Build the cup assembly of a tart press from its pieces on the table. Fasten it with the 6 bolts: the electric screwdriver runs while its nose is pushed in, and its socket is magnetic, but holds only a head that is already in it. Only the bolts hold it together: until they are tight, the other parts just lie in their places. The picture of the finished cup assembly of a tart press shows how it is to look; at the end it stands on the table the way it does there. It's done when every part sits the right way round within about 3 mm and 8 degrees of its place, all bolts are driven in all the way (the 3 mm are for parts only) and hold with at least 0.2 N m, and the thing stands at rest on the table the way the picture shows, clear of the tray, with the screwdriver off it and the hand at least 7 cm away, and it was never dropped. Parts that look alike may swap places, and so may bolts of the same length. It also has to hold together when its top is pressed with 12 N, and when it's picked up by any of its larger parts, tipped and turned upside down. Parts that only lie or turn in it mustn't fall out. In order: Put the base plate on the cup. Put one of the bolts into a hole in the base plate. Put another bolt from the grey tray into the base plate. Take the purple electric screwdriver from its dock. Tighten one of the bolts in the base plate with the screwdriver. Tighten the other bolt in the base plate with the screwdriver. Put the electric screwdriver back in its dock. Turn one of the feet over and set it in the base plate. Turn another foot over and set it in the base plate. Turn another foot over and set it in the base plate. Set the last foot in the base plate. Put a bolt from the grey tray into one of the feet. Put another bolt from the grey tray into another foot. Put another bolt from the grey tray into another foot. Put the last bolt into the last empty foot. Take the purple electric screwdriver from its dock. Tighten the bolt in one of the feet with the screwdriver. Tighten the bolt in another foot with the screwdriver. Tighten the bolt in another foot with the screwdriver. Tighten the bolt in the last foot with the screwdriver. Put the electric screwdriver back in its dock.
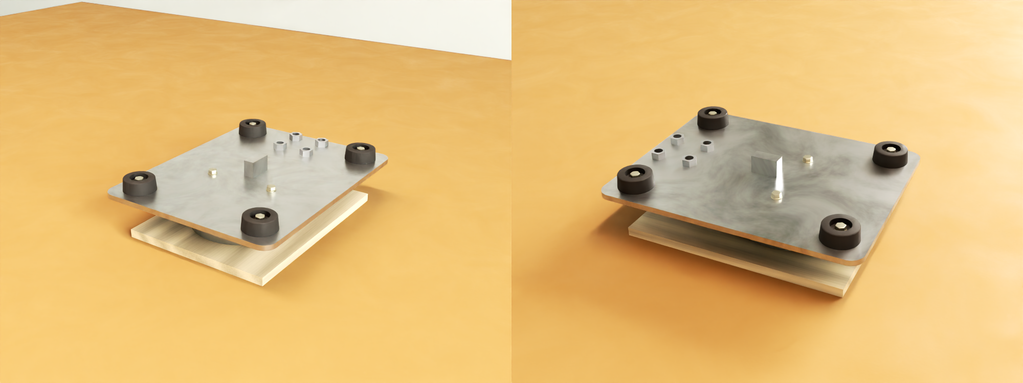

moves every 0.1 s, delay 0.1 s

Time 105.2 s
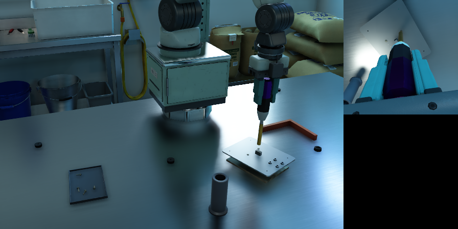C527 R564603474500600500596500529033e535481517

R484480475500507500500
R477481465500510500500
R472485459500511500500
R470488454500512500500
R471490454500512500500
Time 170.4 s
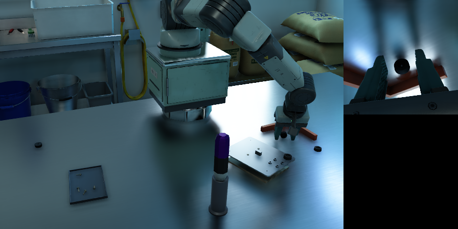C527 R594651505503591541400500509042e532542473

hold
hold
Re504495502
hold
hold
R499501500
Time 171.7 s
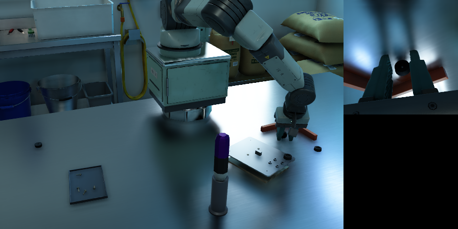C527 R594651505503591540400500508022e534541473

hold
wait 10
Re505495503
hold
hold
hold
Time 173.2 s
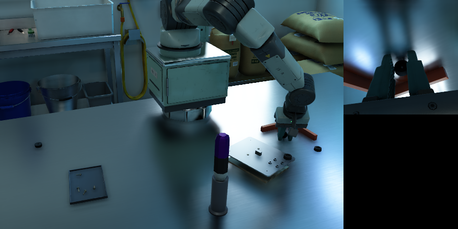C527 R594651505504591541400500508022e535540474

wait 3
R499499500
R499495500
R500491500498501500500
R499490499496502500500
R496489496490504501500
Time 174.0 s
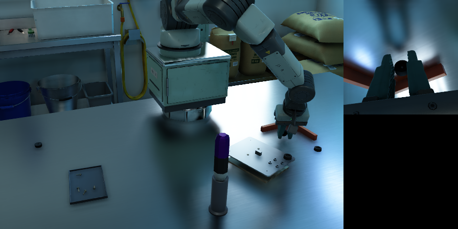C527 R593649504504592538400500510022e535536475

R493487494484505502500
R491482492478507504500
R489480490474509505500
R487477489472510506500
R486476488472509506500
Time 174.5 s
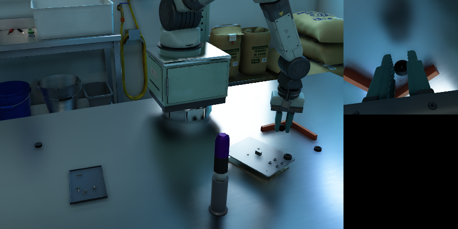C527 R588640500499600500403499523022e553508498

R485478488472509507500
R482481488472510509500
R479485487472511510500
R476489486472510511500
R474494486473510512500
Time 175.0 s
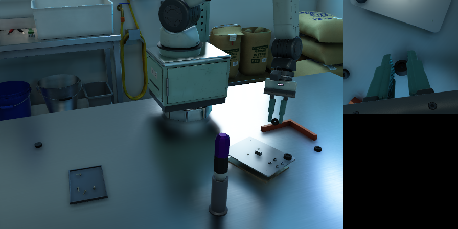C527 R579631494481588456408500540022e573500533

R473498486473510513500
R473502487474510513500
R473505489474509515500
R475506491476509515500
R478507492478509515500
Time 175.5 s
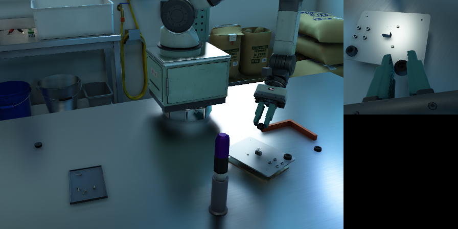C527 R565632488454553429416500555022e589520544

R483506494483507512500
R488505496488505508500
R493503499493502504500
R497501500497501502500
hold
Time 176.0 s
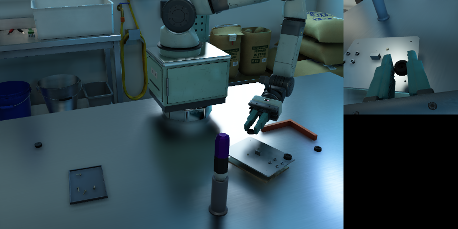C527 R560633487442532425421501561022e595534547

hold
hold
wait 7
R500502500
R502508501
R503514503
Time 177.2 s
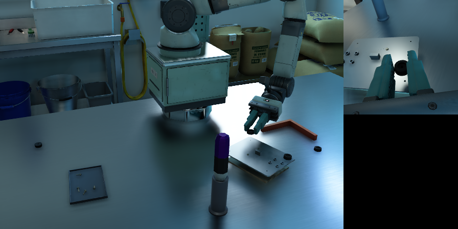C527 R560635487442533425421500561022e595536547

R502516503
R501513501
R501508500
hold
R500500500
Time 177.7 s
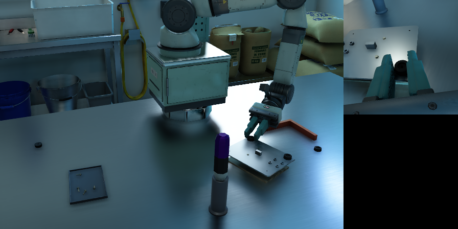C527 R561640488442533425421500561022e596541547

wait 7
R500501500
R500501500500500500515
R500501500500500500512
hold
hold
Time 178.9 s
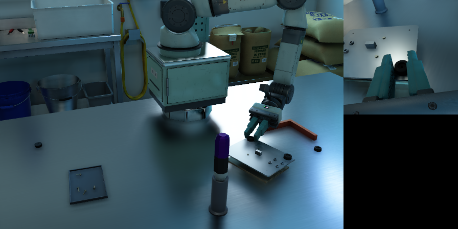C527 R561640488442533425421500561033e596541547

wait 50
R500499500
R500496500
R500492500
R497491499500501500500
R492491499500503500504
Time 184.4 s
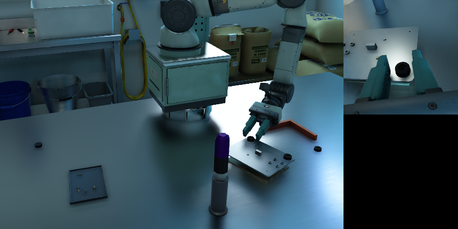C527 R561638488442533425421500561034e596539547

R480493497500506500500
R467496496501509500500
R455499495501512500500
R447499494501515499500
R443500493500516499500
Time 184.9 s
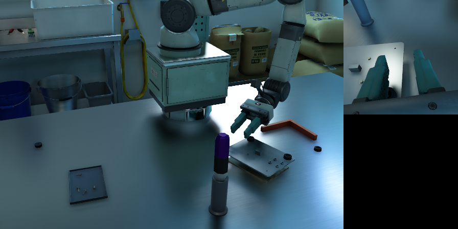C527 R545636486432533435431500572038e594537538

R442500493500517499500
R444501495501516500500
R444500495501516499500
R444500495501516499500
R443500496500516499500
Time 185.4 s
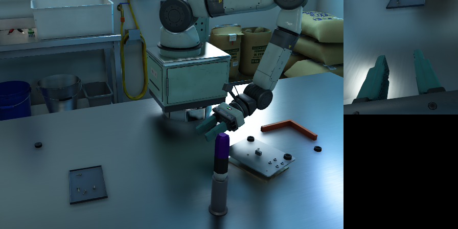C527 R516636483417535457454500589038e588539520

R444500497500516499500
R444500498501516499500
R445500498501516499500
R444500499500516499500
R445501500500516499500
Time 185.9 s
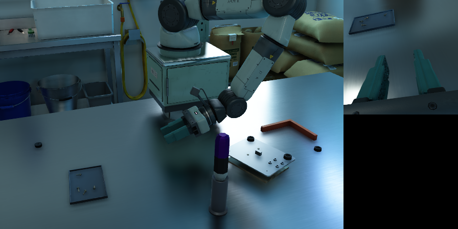C527 R487636482409537483481500598038e575542500

R444501501500516499500
R443500502500516499500
R445500504500516499500
R445500506500516499500
R446500506500515499500
